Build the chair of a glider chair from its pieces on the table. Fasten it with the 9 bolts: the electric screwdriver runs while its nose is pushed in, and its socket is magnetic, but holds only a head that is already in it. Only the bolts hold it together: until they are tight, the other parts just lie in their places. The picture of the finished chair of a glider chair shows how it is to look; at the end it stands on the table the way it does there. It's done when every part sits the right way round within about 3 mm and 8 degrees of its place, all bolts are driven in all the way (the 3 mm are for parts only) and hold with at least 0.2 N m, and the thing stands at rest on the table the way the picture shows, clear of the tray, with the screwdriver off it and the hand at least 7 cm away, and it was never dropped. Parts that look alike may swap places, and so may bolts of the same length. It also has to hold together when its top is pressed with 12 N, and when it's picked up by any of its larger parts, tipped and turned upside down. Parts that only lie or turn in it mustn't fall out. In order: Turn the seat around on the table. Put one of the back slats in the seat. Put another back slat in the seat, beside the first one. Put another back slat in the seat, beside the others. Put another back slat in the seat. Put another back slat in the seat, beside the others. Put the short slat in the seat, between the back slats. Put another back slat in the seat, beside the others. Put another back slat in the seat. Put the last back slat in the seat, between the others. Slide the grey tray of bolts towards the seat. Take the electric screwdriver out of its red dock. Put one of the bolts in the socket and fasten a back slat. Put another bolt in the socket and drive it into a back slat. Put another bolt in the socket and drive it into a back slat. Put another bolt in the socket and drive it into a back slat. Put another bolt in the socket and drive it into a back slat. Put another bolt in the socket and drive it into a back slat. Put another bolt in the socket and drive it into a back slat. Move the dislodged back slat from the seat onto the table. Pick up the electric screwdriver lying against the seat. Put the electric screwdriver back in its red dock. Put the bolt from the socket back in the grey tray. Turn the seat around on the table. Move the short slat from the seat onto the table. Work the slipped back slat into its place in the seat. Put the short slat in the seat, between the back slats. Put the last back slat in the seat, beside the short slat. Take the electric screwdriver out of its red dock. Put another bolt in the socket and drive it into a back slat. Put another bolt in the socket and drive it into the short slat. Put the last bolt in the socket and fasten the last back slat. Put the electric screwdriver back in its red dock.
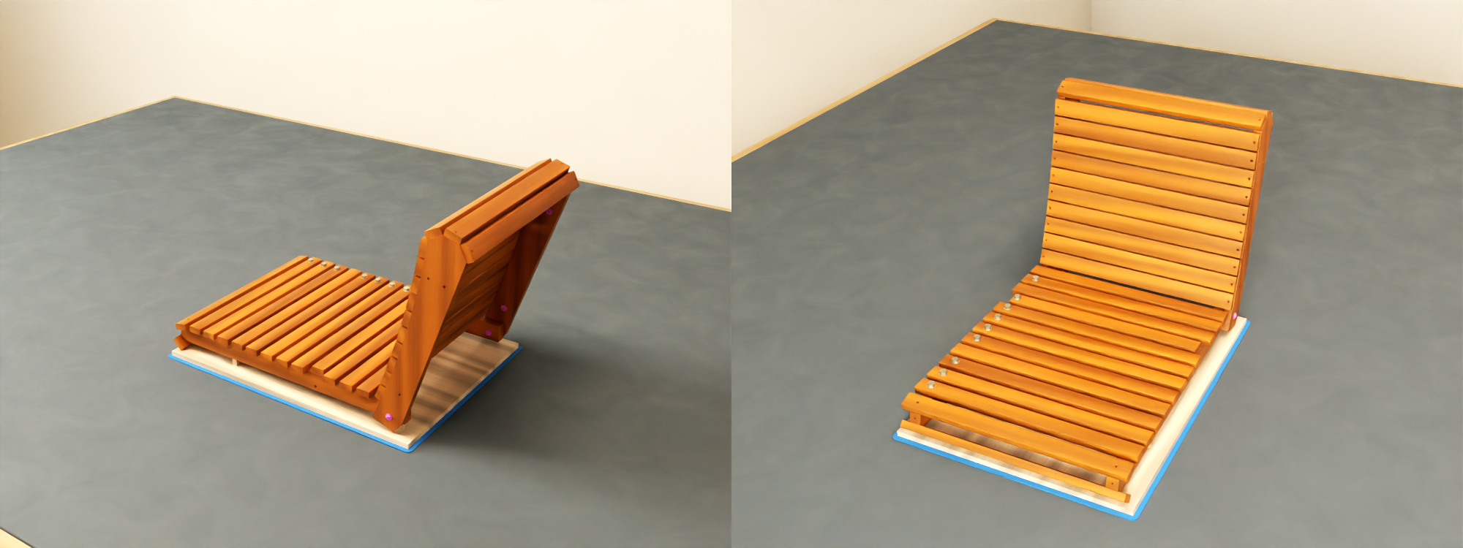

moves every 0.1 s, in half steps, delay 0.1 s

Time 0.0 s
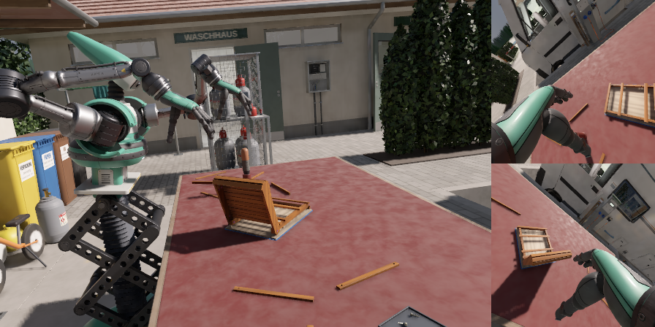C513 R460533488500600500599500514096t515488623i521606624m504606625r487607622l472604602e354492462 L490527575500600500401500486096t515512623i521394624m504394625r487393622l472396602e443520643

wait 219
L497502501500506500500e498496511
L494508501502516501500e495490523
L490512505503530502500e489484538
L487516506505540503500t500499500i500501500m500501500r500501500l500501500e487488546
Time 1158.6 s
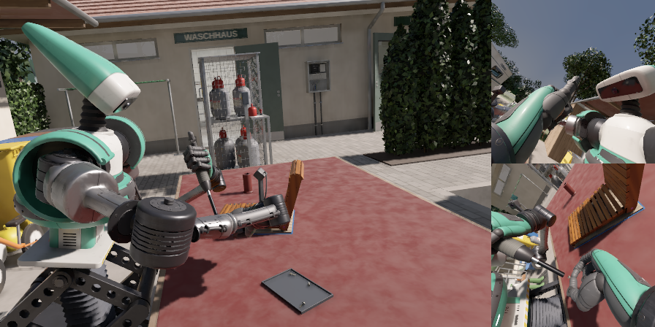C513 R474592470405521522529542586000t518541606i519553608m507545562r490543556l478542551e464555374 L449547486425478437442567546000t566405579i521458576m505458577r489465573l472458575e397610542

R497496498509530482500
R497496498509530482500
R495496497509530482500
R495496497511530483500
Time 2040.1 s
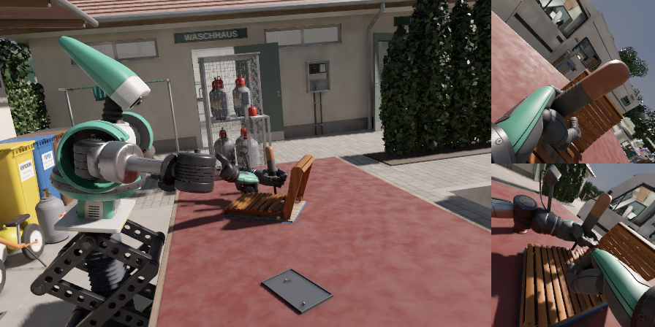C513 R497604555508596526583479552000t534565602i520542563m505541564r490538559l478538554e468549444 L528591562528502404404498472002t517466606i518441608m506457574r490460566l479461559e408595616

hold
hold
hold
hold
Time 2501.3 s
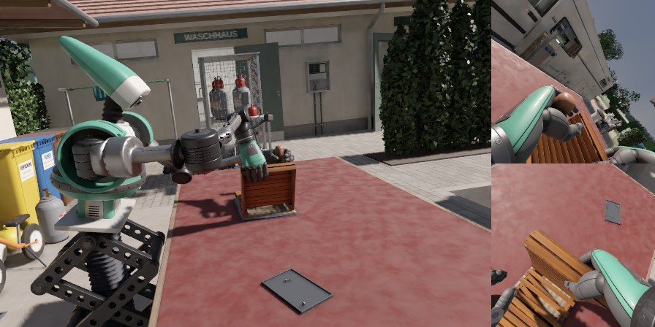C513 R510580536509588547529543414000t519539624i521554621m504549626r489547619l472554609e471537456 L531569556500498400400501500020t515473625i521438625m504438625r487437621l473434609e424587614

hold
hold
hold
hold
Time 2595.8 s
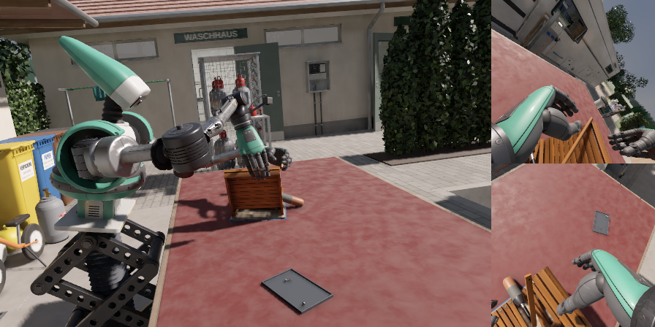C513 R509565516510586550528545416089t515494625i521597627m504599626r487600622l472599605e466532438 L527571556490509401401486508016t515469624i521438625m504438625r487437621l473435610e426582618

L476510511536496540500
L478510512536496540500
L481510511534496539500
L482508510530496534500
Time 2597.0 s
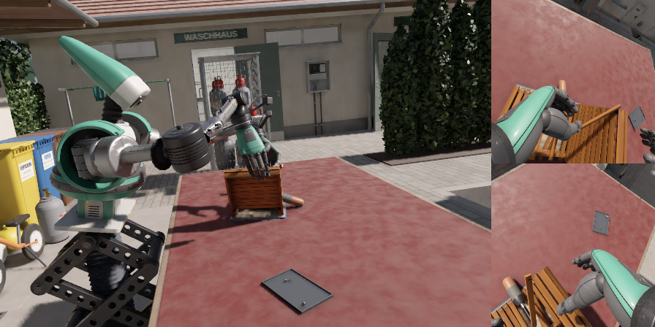C513 R509565516510586550528545416089t515494625i521598627m504599626r487600622l472599605e466532438 L519577561481546414423438484016t515469624i521438625m504438625r487437621l473435610e431561628

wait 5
Ri500502499 Lt500501501i500498501
Ri500502499 Lt500509502i500488503m500505496r500504498
Lt500524502i498473502m501518478r502517486l503510495
Ri500504498 Lt500536500i495464499m501519461r502524467l506523480
Ri500505498 Lt500534497i495469496m502510459r502519456l507526462
Lt500522496m501503474r501505461l502514460
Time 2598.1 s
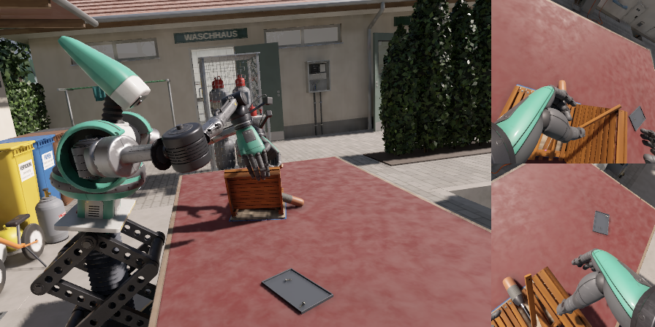C513 R509565516510586550528545416088t515494625i521596627m504599626r487600622l472599605e466532438 L519577561480547414423438484042t515490627i519412628m505455603r489454606l477447603e431561628

Lr501499478l500503472
Lm500500495r500499494l500499489
Lm500499496r500500498l501500498
Ll501500498
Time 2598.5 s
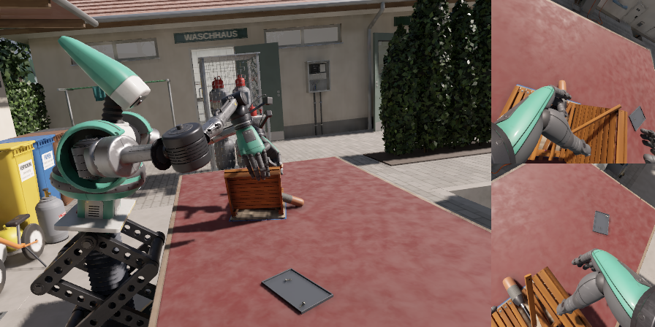C513 R509565516510586550528545416088t515494625i521596627m504599626r487600622l472599605e466532438 L519577561481547414423438484070t515512623i516396624m506457577r490460568l478461562e431561628

hold
Lr500500499
Ll500500499
Ri500505498m500495499r500499500
Rt501497499i498507498m500476494r500483499l500495502 Lr500499499
Rt501495498i496508497m501453475r501455485l503468503
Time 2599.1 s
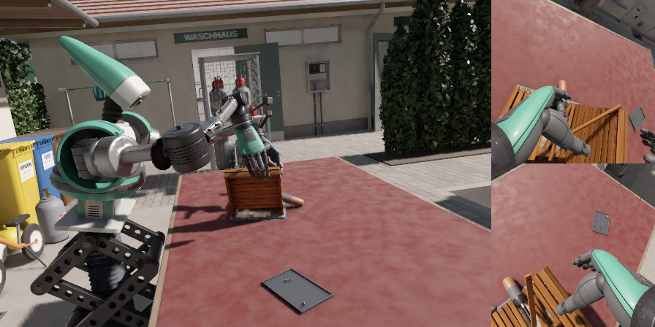C513 R509565516510586550528545416088t515494625i521596627m504598625r487600622l472599605e466532438 L519577561481547414423438484071t515512623i516395624m506456574r490460567l479461560e431561628

Rt500494498i495508497m502453461r502445461l507445485
Rm503470457r502460449l506449460
Rr501485461l501474455
Rt500499500r501498481l501495471
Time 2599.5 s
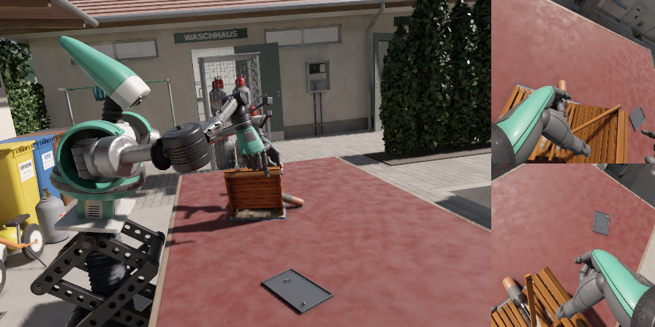C513 R509565516510586550528545415070t515489623i516603625m506546587r489542586l478543592e466532438 L519577561481547414423438484071t515512623i516395624m506456574r490460566l479461560e431561628

Rm500500496l501501487
Rr501500498l501500496
Rr500500499l500501497
Rr500500499l500500499
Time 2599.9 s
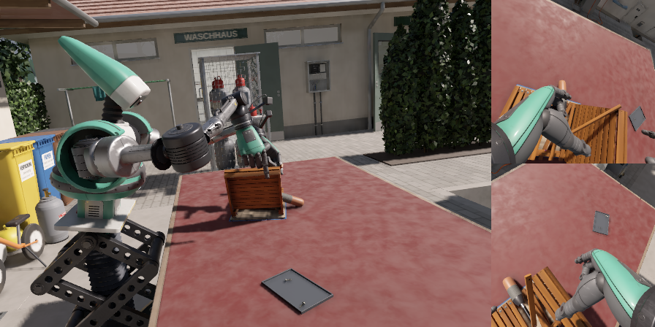C513 R509565516510586550528545416071t515488623i515604624m506544574r490540567l478539561e466532438 L519577561481547414423438484071t515512623i516395624m506456574r490460566l479461560e431561628

hold
Rt500510501i500495501 Lt500489501i499505501
Rt500515501i500489501 Lt500485501i499511501
Rt500515499i500488501 Lt500484497i500512501
Rt500512493 Lt500487490i500508499
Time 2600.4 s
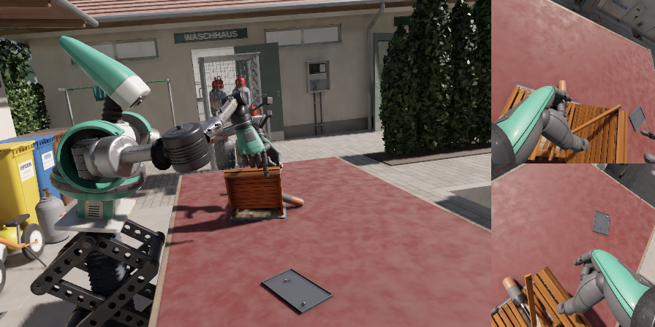C513 R509565516510586550528545416055t515499624i515595627m506544574r490540566l478539560e466532438 L519577561481547414423438484055t515500624i515405626m506456574r490460566l479461560e431561628

Rt500512486i499492491 Lt501487484i500509491
Rt501510485i500491486 Lt500492488i500511485
Rt500504491i501490483 Lt500495492i501510484
Rt500504496i501497498l501500499 Lt500492497i501506502m500500499r500500499l500499499
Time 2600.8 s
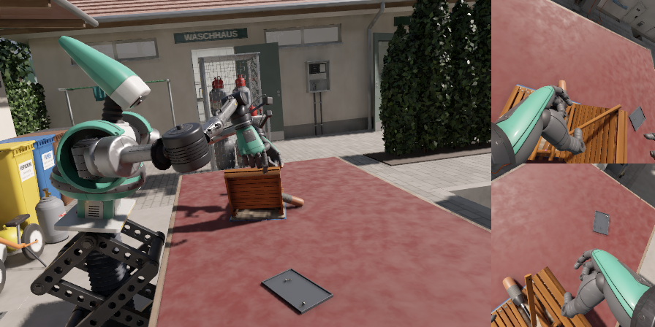C513 R509565516510586550528545416034t516514610i515582615m506544574r490540566l478539560e466532438 L519577561481547414423438484033t516486609i515419615m506456574r490460566l479461560e431561628

Rt501512496i501491502m500500498r500500498l501501498 Lt501484495i501514502m500500497r500500497l500500497
Rt502519494i502483500m500500497r500500497l501500497 Lt502480494i503520498l501500497
Rt501517494i502480493m500500497r500500497l501500497 Lt501487496i502517492m500500497r500500497l501500497
Rt500507498i501491495m500500497r500500497l501500497 Lt500497500i501505495m500500497r500500497l501499497
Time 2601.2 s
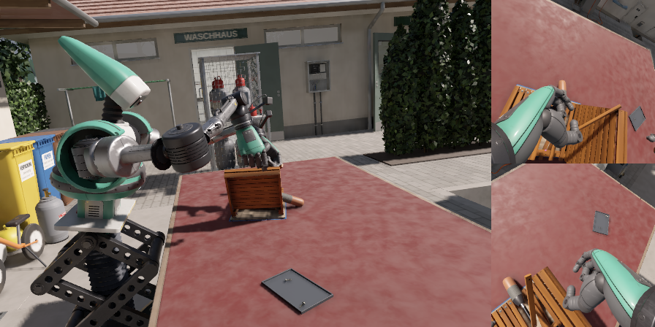C513 R509565516510586550528545416013t517528605i517568613m506544572r490540564l479539558e466532438 L519577561481547414423438484007t517468603i518437612m506456571r490460563l479461557e431561628

Rt499491503i499506496m500500502r500500502l500500502 Lt500511504i499490497m500500502r500500502l500500502
Rt499485504i498514499m500500502r500500502l500500502 Lt499516503i498483498m500501503r500499503l500500503
Rt499485503i498515499 Lt498516503i498484499
Rt499491501m500500502r500500502l500500501 Lt499509501m500500502r500500502
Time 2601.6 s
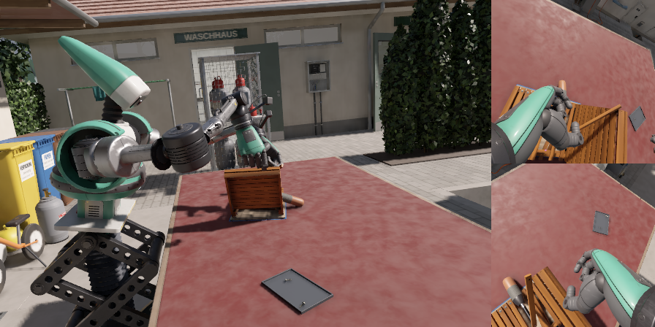C513 R509565516510586550528545416021t516522606i517572608m506544573r490540565l479539558e466532438 L519577561481547414423438484021t517478606i517427608m506457573r490459564l479461559e431561628

Rl500500501 Ll500500501
Rt500498500
Rt501507500i501493500 Lt501493499i501505500
Rt502511499i502488500 Lt501490499i501511500
Lt501494499i502511499
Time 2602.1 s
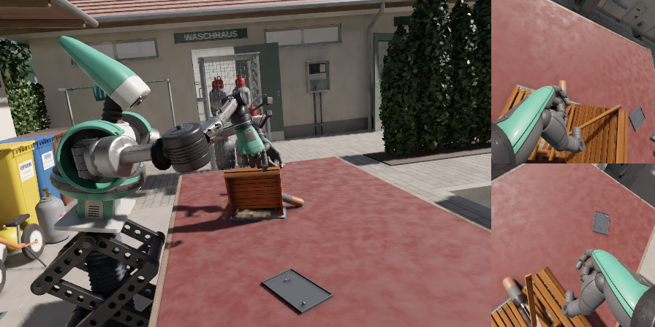C513 R509565516510586550528545416029t516517607i516577608m506544574r490540566l479539559e466532438 L519577561481547414423438484028t516483607i516422608m506457574r490460566l479461560e431561628

Rt501504498i501495498m500500499r500500499l500500499 Li500505500
Rt501511496i502489494m500500497r500500497l500500498 Li500503500
Rt501519492i503482490l501500497
Rt502521491i503481490m500500497r500500497 Lt500498500
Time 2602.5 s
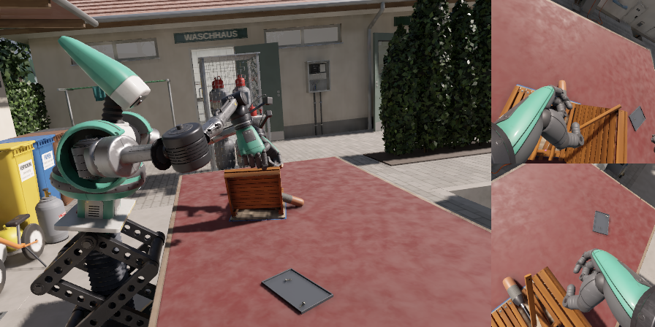C513 R509565516510586550528545416007t518531604i519562604m506544572r490540564l479539558e466532438 L519577561481547414423438484017t517477606i517432608m506457574r490460566l479461560e431561628

Rt499493503i498508505m500500502r500500502l500500502 Lt500496500
Rt499487505r500500502l500500502 Lt500497499i501504498l500500499
Rt499487506m500500503 Lt501493498i502508497m500500497r500500497l500500497
Rt500494502r500501501l500500501 Lt501491497i502510496l501500497
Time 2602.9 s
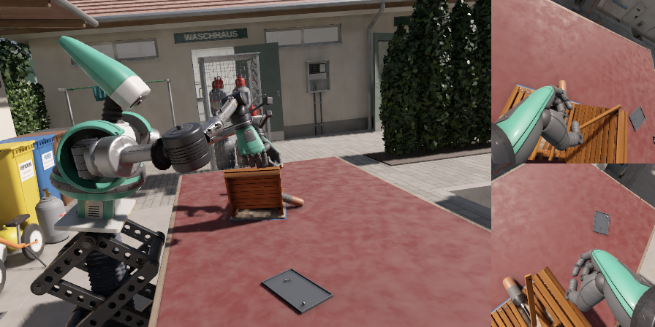C513 R509565516510586550528545416004t517533604i519561606m506544573r490540565l479539559e466532438 L519577561481547414423438484013t517474606i517434608m506457574r490460566l479461560e431561628

Lt500500501i499497501m500500501r500500501l500500501
Ll500500502
hold
hold
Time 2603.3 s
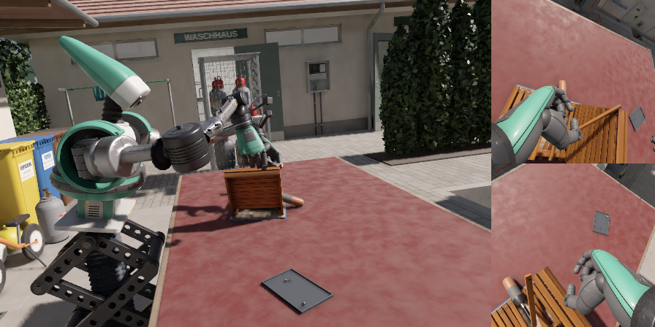C513 R509565516510586550528545416013t518527606i517566607m506544574r490541566l479539559e466532438 L519577561481547414423438484010t517471606i518435607m506457574r491460566l479461559e431561628

hold
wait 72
R498490499e498488499 L497502493
R498476499500498500500e495472497 L495508485
R491478496503486502500 L494512477
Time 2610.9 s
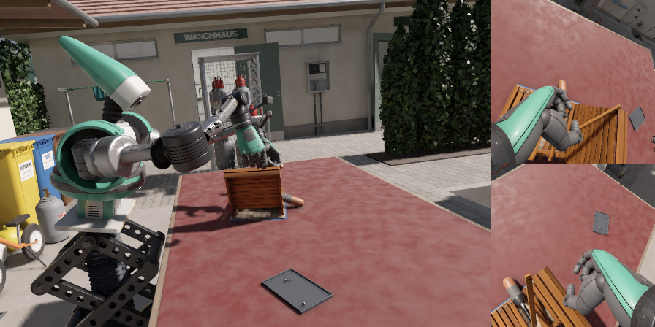C513 R509564516510586550529545416013t518527606i517566607m506544574r490541566l479539559e466531438 L519577560480547414423438484012t517472606i517434607m506457574r491460566l479461559e431561628

R483496493504470505500 L493514474
R475524491506456509500 L494514472
R473540490508446510500e481524456 L494512472e503502499
R469552489510442511500 L495512475
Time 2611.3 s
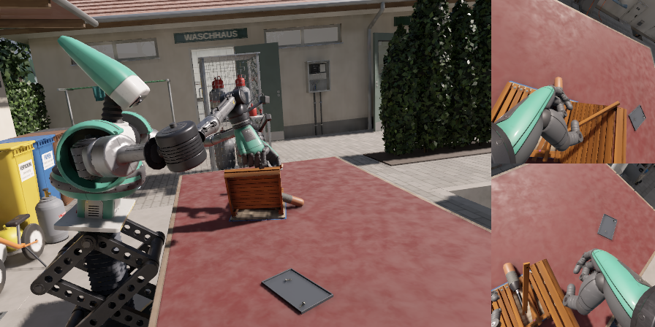C513 R505565515495585553544549425013t518527606i517566607m506544574r490541566l479539559e464531434 L517580555480547414423438484012t517472606i517434607m506457574r491460566l479461559e431562627

R466554490510440511500 L494512477
R463554490508438513500 L492512476
R466554490508438513500 L493512474
R465554491510438511500 L496510481
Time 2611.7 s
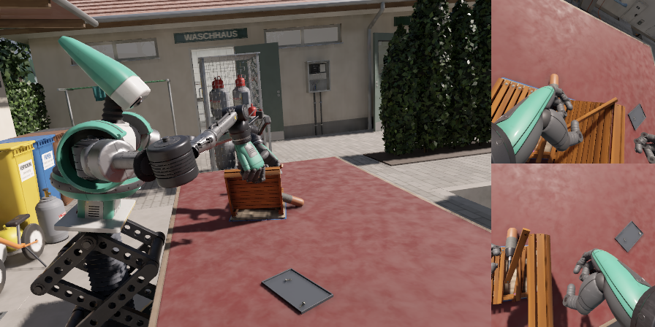C513 R496577513463579548568559456013t517527606i517566607m506544574r490541566l479539559e459539425 L516583549481547414423438484012t517472606i517434607m506457574r491460566l479461559e432564626

R467554493510438511500
R466554494510440511500
R468550494508446510500
R470546495508450510500
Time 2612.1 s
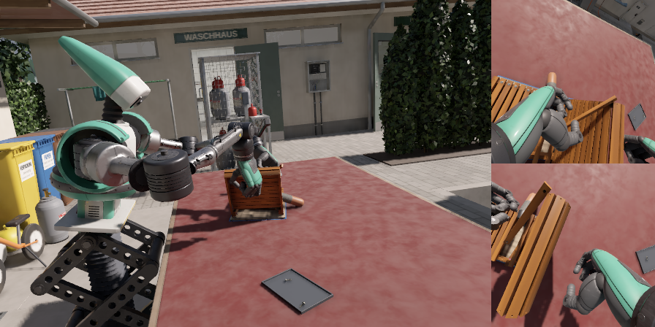C513 R489586511442574535575565486013t517527606i517566607m506544574r490541566l479539559e457543423 L516584548481547414423438484012t517472606i517434607m506457574r491460566l479461559e432564626

R474540495506456509500
R478534497506462509500
R481528497506468506500
R485522497504474505500
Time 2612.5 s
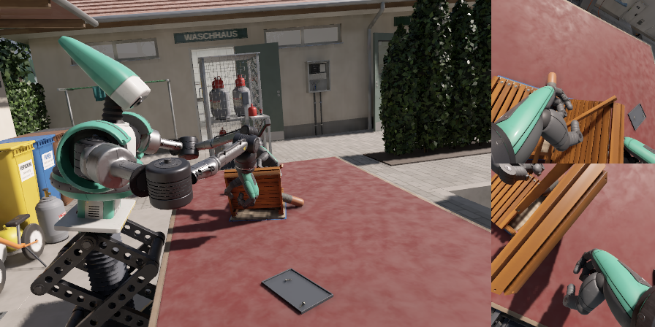C513 R484594510430568519571570511013t517527606i517566607m506544574r490541566l479539559e457548423 L516583548481547414423438484012t517472606i517434607m506457574r491460566l479461559e432564626

R488516497503480502500
R491510499502488501500
hold
hold
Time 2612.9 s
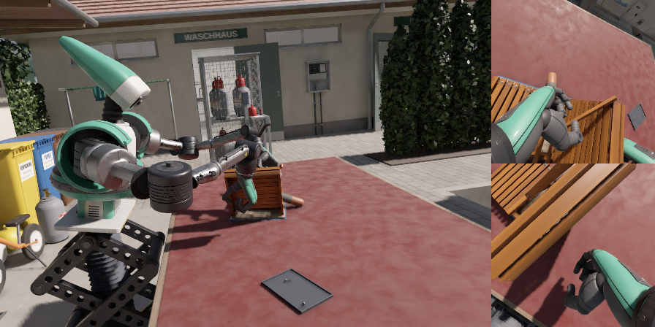C513 R482597509426567512568571521013t517527606i517566607m506544574r490541566l479539559e457550424 L516583548481547414423438484012t517472606i517434607m506457574r491460566l479461559e432564626

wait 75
L498500496
L498504489501498498500
L495508482503498499500
L495510482
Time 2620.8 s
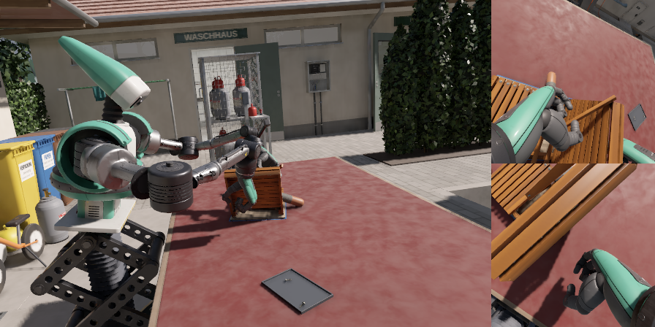C513 R482597509427567512568571521013t517527606i517566607m506544574r490541566l479539559e457550424 L516584547481547414423439483012t517472606i517434607m506457574r491460566l479461559e432564626

L495508485
L498506489
L497504493
L498502496
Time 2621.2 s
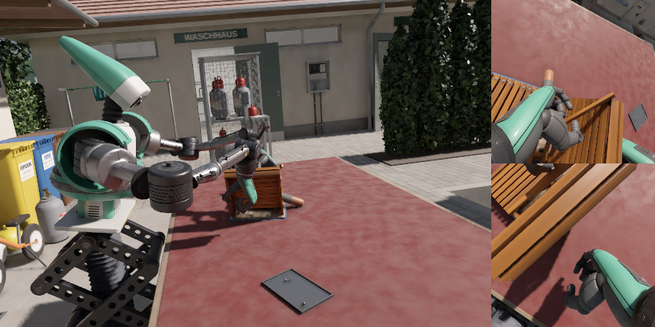C513 R482597509427567512568571521013t517527606i517566607m506544574r490541566l479539559e457550424 L515586544481548414423439483012t517472606i517434607m506457574r491460566l479461559e432565625

hold
L499500497
Lt500499500i500501500
L500500500t500495500i500505500
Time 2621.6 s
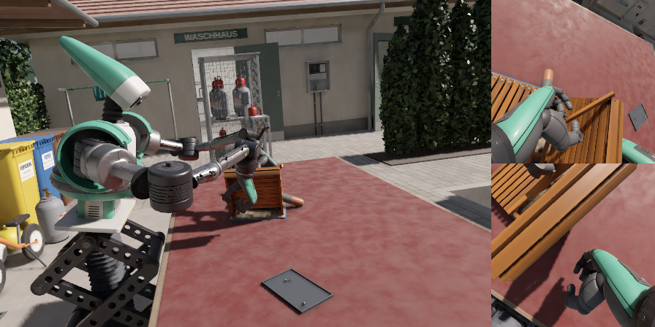C513 R482597509427567512568571521013t517527606i517566607m506544574r490541566l479539559e457550424 L515586543481548414423439483012t517472606i517434607m506457574r491460566l479461559e432565625

hold
Li500505500
Li500505500
Lt500499500i500505500
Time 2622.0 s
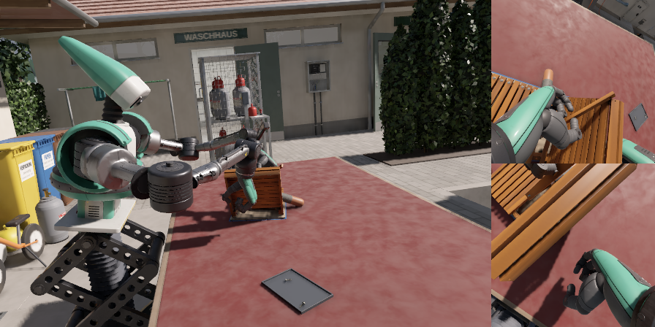C513 R482597509427567512568571521013t517527606i517566607m506544574r490541566l479539559e457550424 L515586544481548414423439483005t517468606i518439608m506457574r491460566l479461559e432565625

Lt500498500i500505500
Lt500497500i500505500
Lt500497500i500505500
Lt500497500i500505500
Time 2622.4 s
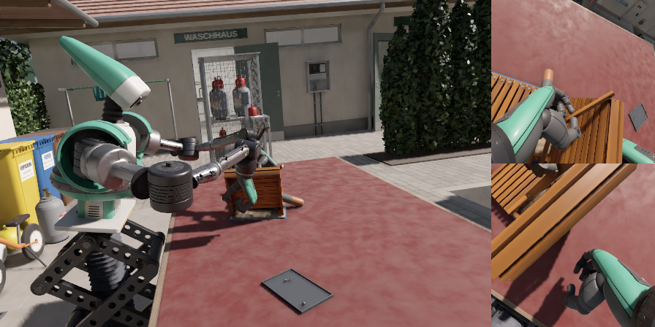C513 R482597509427567512568571521013t517527606i517566607m506544574r490541566l479539559e457550424 L515586544481548414423439483000t517465606i519444608m506457574r491460566l479461559e432565625

Lt500501500i500502500
Lt501499498i501502498m500500499r500500499
Lt501495497i501505496m500500497r500500497l500500498
Lt501492496i501507496l501500497
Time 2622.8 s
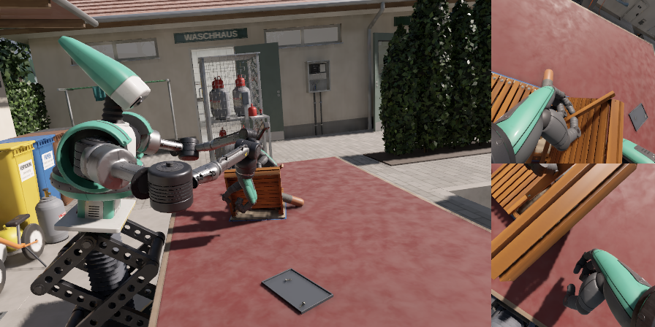C513 R482597509427567512568571521013t517527606i517566607m506544574r490541566l479539559e457550424 L515586544481548414423439483000t518465606i519447608m506457574r491460566l479461559e432565625

Lt501493497i501506497m500500497r500500497
Lt501492497i502507497m500500497r499500497l501499497
Lm500500497
Li501507496m500500497r500500497l500500498
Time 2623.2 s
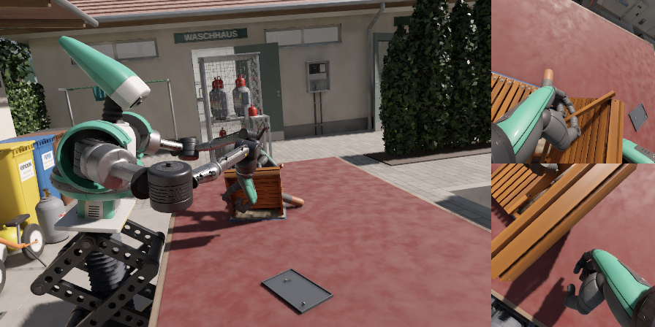C513 R482597509427567512568571521013t517527606i517566607m506544574r490541566l479539559e457550424 L515586544481548414423439483000t518464606i520447608m506457570r490460562l479460556e432565625

Lt500492496m500500497r500499497l500500498
Lm500500497l500500498
Lm500500497r500499497l500499498
R500500500 Lt501492496m500500497l500499498
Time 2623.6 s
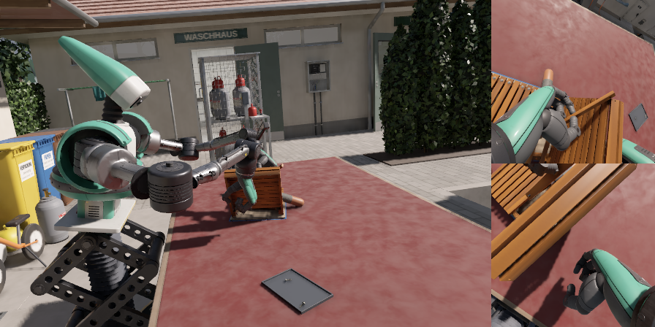C513 R482597509427567512568571521013t517527606i517566607m506544574r490541566l479539559e457550424 L515586544482548414423439483000t517464606i520447608m506457566r490459559l479460553e432565625

Lm500499498r500499498
Ll500499499
Lm500499499r499499499
Lm500499499r499499499
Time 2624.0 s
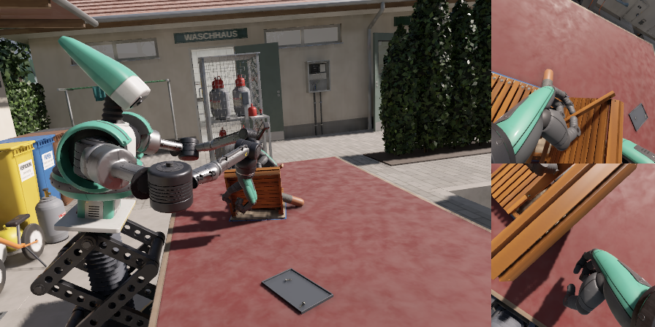C513 R482597509427567512568571521013t517527606i517566607m506544574r490541566l479539559e457550424 L515586544482548414423439483000t517464606i520447608m506456563r490458556l478459551e432565625

hold
hold
Lr500499500
hold
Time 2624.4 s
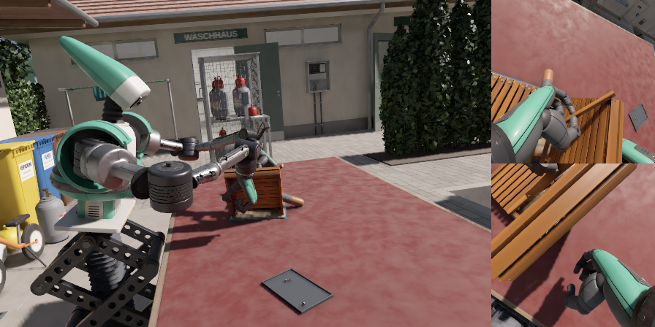C513 R482597509427567512568571521013t517527606i517566607m506544574r490541566l479539559e457550424 L515586544482548414423439483000t517464606i520447608m506455563r490457556l478458551e432565625

hold
hold
hold
hold
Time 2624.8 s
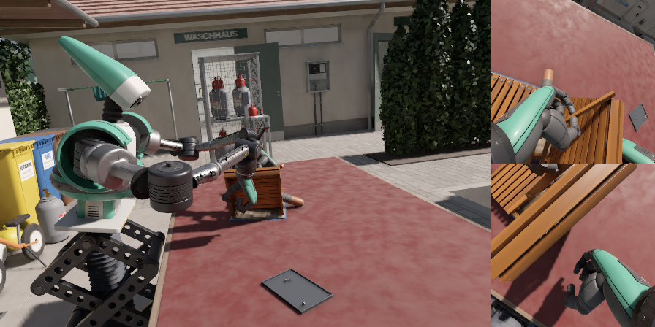C513 R482597509427567512568571521013t517527606i517566607m506544574r490541566l479539559e457550424 L515586544482548414423439483000t517464606i520447608m506455563r490457556l478458551e432565625

hold
Lt502492496
hold
hold
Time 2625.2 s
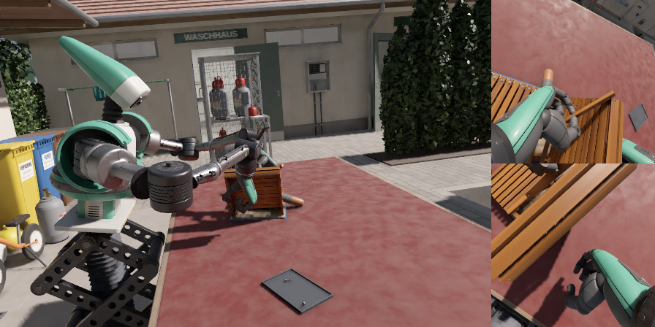C513 R482597509427567512568571521013t517527606i517566607m506544574r490541566l479539559e457550424 L515586544482548414423439483000t518464606i520447608m506455563r490457556l478458551e432565625

hold
hold
hold
hold
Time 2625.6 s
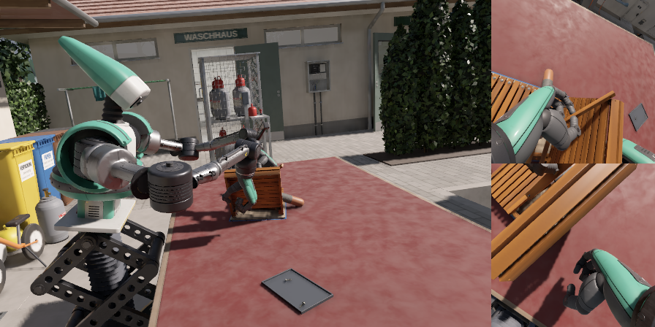C513 R482597509427567512568571521013t517527606i517566607m506544574r490541566l479539559e457550424 L515586544482548414423439483000t518464606i520447608m506455563r490457556l478458551e432565625

hold
hold
hold
hold
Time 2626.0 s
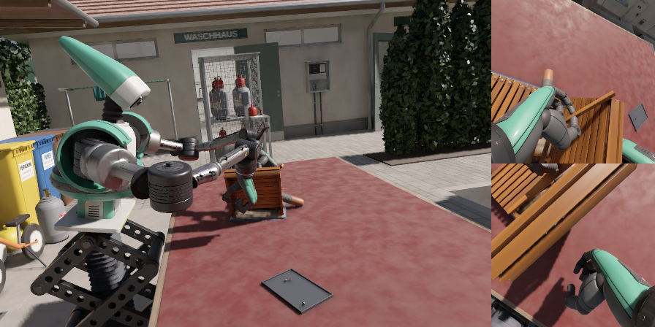C513 R482597509427567512568571521013t517527606i517566607m506544574r490541566l479539559e457550424 L515586544482548414423439483000t518464606i520447608m506455563r490457556l478458551e432565625

hold
hold
hold
hold
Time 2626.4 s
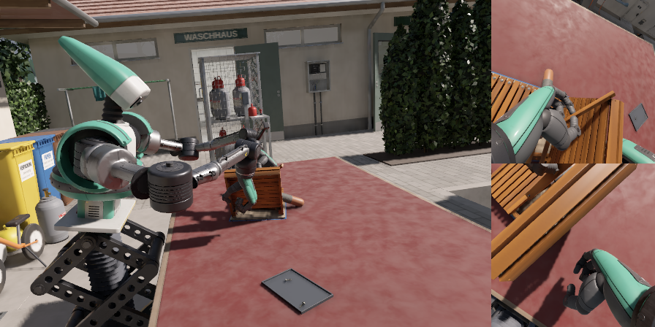C513 R482597509427567512568571521013t517527606i517566607m506544574r490541566l479539559e457550424 L515586544482548414423439483000t518464606i520447608m506455563r490457556l478458551e432565625

hold
hold
hold
hold
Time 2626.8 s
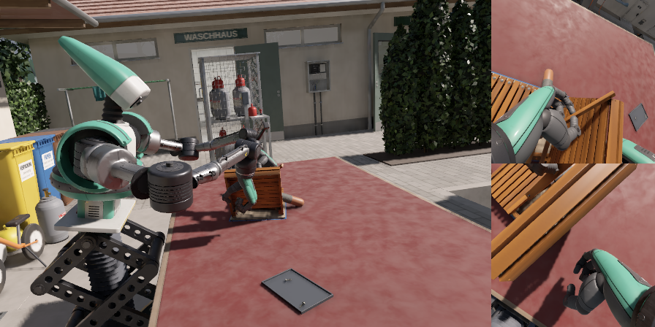C513 R482597509427567512568571521013t517527606i517566607m506544574r490541566l479539559e457550424 L515586544482548414423439483000t518464606i520447608m506455563r490457556l478458551e432565625

hold
hold
hold
hold
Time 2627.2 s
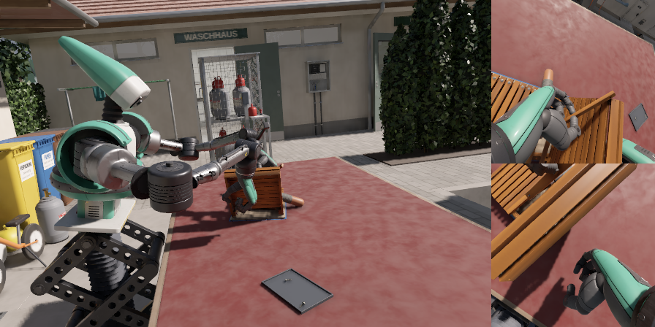C513 R482597509427567512568571521013t517527606i517566607m506544574r490541566l479539559e457550424 L515586544482548414423439483000t518464606i520447608m506455563r490457556l478458551e432565625

hold
hold
hold
hold
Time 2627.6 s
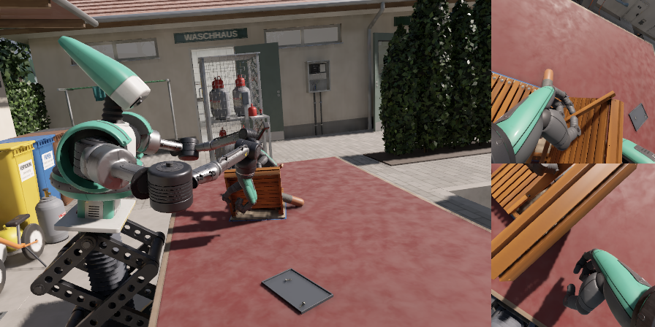C513 R482597509427567512568571521013t517527606i517566607m506544574r490541566l479539559e457550424 L515586544482548414423439483000t518464606i520447608m506455563r490457556l478458551e432565625

hold
hold
hold
hold
